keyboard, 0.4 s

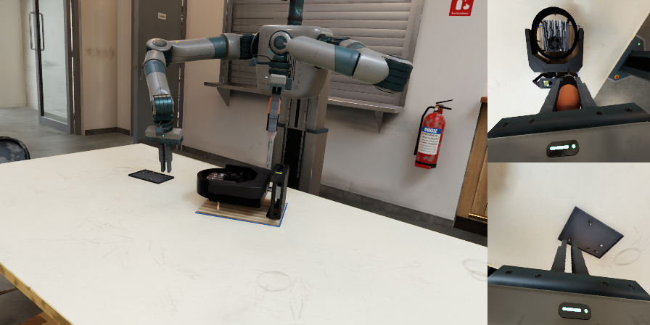R -264 437 1458, 3 97 24, -99 0 13, 12. L 109 207 1243, -1 100 1, 8 -1 100, 35. Base. Camera 475, 2 26 97, 100 -8 0

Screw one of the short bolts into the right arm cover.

L> w1 x10
